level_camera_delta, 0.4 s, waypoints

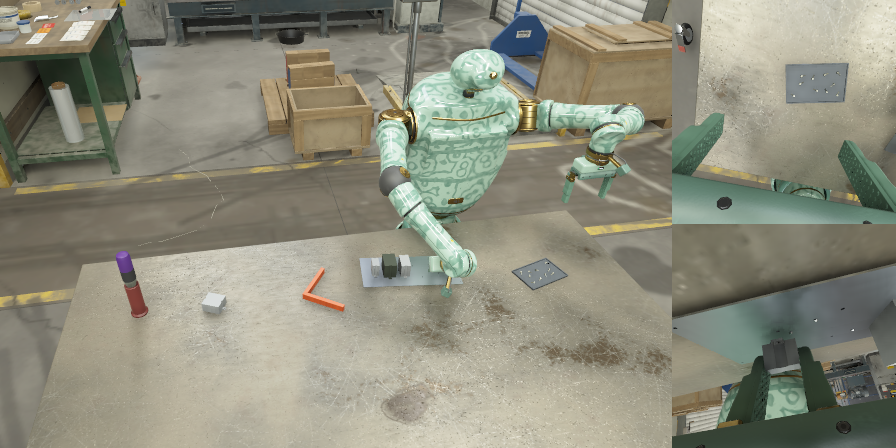R 336 1051 1217, -6 66 75, -100 -1 -7, 28. L 732 811 1247, 0 100 0, -98 0 -21, 110. Base. Camera 1090, 1 59 80, 100 -1 0

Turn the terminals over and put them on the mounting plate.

R499503504499501500487 L500500500
